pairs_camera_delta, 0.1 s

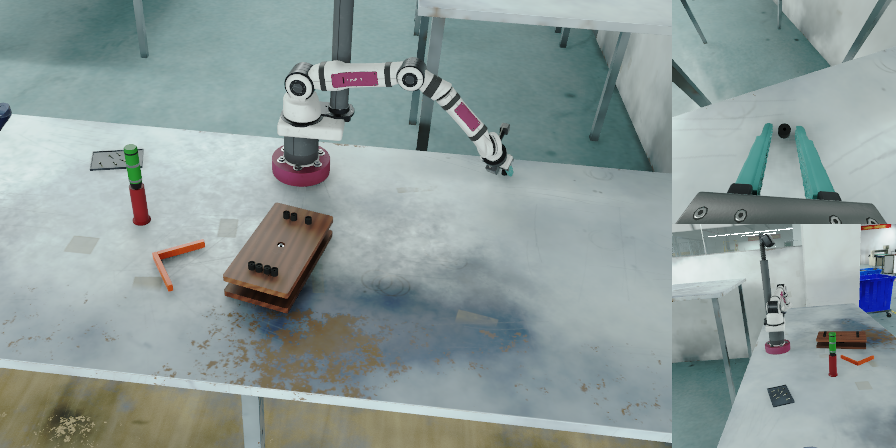R 498 -158 2142, 38 21 90, 82 38 -43, 30. Camera 1191, 4 -79 -62

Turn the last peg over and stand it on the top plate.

position x=+0 y=+0 z=+0 rotation rx=+0.0 ry=+0.1 rz=+0.0 grip=-18
